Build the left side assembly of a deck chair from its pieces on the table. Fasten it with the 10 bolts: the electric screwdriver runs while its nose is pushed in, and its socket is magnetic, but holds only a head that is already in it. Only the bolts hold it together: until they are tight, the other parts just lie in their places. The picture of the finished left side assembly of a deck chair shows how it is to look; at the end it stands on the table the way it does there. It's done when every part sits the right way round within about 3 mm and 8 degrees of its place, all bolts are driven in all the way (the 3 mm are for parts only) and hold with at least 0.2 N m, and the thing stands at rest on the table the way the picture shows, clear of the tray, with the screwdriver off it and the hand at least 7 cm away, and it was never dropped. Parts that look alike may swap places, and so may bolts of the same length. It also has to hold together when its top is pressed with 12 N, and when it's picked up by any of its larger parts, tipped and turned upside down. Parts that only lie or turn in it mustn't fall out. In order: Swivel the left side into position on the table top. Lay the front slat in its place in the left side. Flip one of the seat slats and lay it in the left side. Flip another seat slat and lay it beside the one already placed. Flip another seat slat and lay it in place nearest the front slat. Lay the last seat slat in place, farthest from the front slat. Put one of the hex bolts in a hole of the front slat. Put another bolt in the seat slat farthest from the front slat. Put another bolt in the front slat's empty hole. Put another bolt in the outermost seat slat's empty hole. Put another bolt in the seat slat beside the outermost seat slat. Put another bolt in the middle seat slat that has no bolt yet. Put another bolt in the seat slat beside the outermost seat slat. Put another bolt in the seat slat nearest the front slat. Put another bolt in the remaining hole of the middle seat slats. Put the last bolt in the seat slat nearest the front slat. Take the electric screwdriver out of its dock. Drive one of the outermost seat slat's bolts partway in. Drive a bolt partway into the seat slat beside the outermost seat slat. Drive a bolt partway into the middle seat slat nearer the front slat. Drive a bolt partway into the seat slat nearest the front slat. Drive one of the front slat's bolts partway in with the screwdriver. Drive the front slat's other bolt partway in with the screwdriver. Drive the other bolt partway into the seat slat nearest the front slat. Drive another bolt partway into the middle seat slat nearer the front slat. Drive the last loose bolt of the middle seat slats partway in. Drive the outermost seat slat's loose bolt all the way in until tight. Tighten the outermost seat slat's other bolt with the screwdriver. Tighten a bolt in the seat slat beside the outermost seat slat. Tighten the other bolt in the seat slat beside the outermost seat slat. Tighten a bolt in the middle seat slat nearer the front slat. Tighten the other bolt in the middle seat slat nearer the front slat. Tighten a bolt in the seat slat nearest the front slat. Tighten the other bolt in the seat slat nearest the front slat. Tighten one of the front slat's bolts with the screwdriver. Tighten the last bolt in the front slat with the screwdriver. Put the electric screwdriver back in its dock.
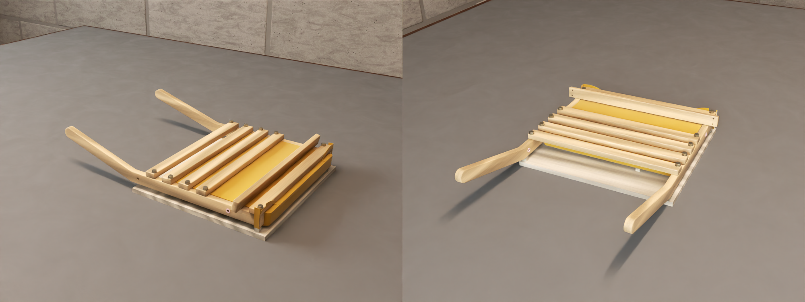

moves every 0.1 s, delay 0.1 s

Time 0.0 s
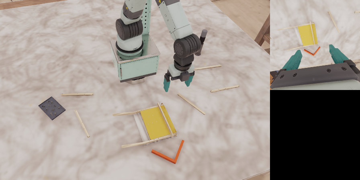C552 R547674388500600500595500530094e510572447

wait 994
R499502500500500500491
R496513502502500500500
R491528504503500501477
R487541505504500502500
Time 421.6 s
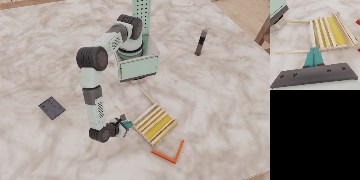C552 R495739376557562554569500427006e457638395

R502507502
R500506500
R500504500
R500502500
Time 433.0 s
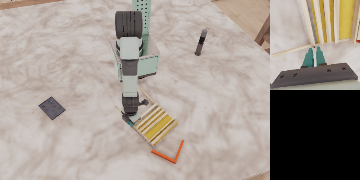C552 R495741376500600501568500427014e495605402

R500504501
hold
R500501500
hold
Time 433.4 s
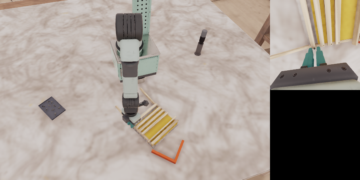C552 R495742376500600501568500427014e495606402

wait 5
R500500500500500500495
hold
hold
hold
R500500500500500500497
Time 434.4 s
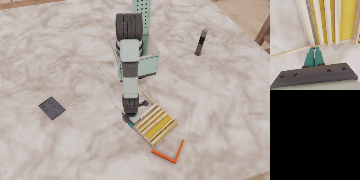C552 R495742376500600501568500427008e495606402

hold
hold
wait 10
R500495500
R500489499
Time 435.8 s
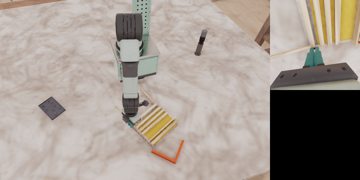C552 R495742376500600501568500427006e495606402

R505488495
R511491491
R517495487
R523498484
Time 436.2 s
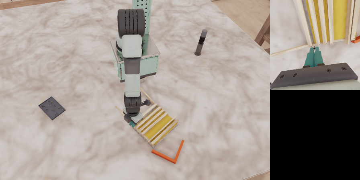C552 R500737373500600500568500427006e498603404

R526499483
R526498482
R525498481
R524498481
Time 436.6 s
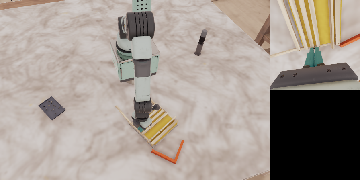C552 R510736366500600501568501427006e504605403

R524499482
R522500484
R513500490499500500500
R505500496
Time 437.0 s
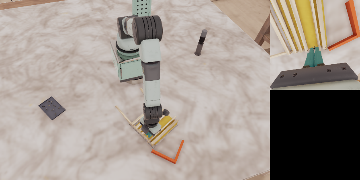C552 R520736358500600500568500427006e512609402

hold
hold
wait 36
R501501494
R503502486e496508494
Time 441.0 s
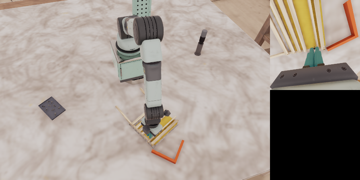C552 R520736358500600500568500427006e512610402

R504502480
R503501479499500499500
R503502484
R502504491
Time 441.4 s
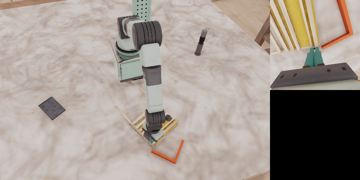C552 R521737350501600499568499427006e510614399

R501506496
R500506499
R500504500
R500503500
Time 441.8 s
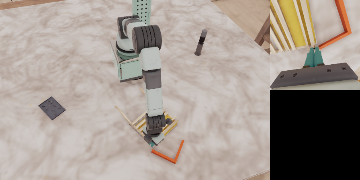C552 R522739348501600499568499427006e511616398

R500502501
R500502501
R500502500
R500502499
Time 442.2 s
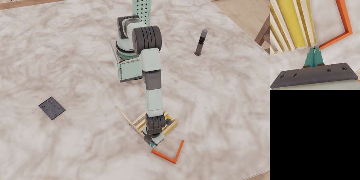C552 R522740348501600499568499427006e511617398

R500502500
hold
hold
hold
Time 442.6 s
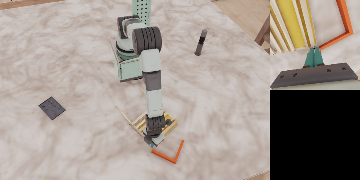C552 R522741348501600499568499427006e511617397

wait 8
R500500500500500500505
hold
hold
hold
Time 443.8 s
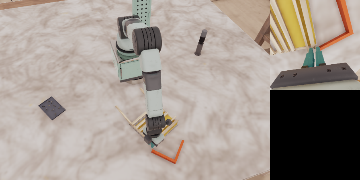C552 R522741348501600499568499427011e511617397

hold
hold
R500499500
R500496500
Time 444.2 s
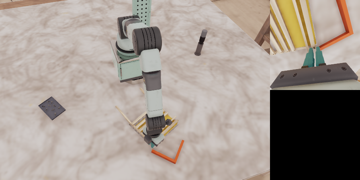C552 R522741348501600499568499427011e511617398

R501491500500500500504
R500487500
R500486500
R500491500
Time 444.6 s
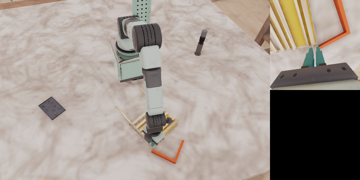C552 R522736348501600499568499427015e511615399

hold
hold
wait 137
R497494501
R492484503499500501500
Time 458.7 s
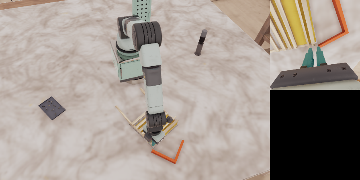C552 R521734349501600499568499427015e510612400

R479483508499502502500
R464492515499503504500
R453501519499504505500
R452505519498504504500
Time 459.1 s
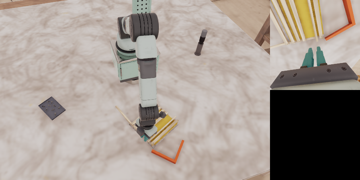C552 R510730353496600497566500425015e508606403

R451504519498504505500
R451503519499503505500
R450503519498503505500
R451503519498504505500
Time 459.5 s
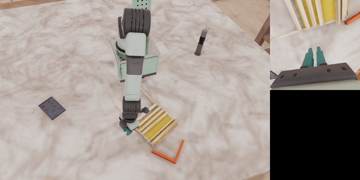C552 R485732363488599494561503421015e499602405

R452503519498504505500
R450503519498504505500
R453503518498504504500
R450503520498504505500
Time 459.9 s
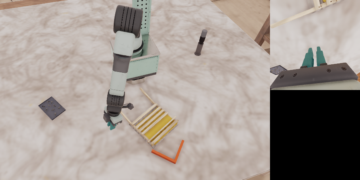C552 R463733371481598492556504417015e491601405

R451502521498504505503
R451502521497504505500
R451503520497503505500
R451504520498503504496
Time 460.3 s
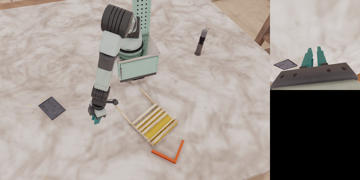C552 R441734380474596489551504414018e481602405

R453504519498504504500
R453504519497504505500
R452503519497504505507
R451503518497503504500
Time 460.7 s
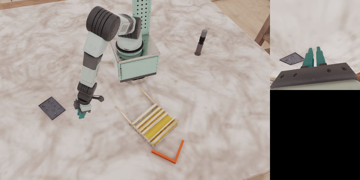C552 R423736387468594488546504411014e471605406

R451503518497503504500
R451503519497504505500
R452503518497504505500
R450504518496504505503
